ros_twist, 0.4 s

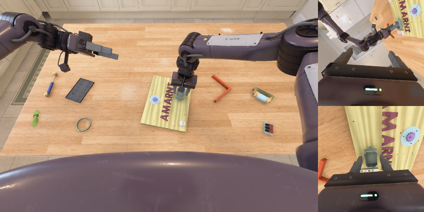R 529 -113 63, 0 0 -100, 20 98 0, 53. L 521 169 319, -12 -97 -23, 62 10 -78, 110. Base. Head 0 62. Camera 121 2 683, 47 0 -89, 0 -100 0

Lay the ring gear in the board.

right_twist: {linear: {x: 0.000, y: 0.000, z: 0.000}, angular: {x: 0.00, y: 0.00, z: 0.00}}
right_gripper: {position: 0.053}
left_twist: {linear: {x: -0.081, y: 0.121, z: -0.162}, angular: {x: 0.81, y: -0.09, z: 0.00}}
left_gripper: {position: 0.100}
cmd_vel: {linear: {x: 0.000, y: 0.000}, angular: {z: 0.000}}
head: {pan: 0.00, tilt: 0.00}
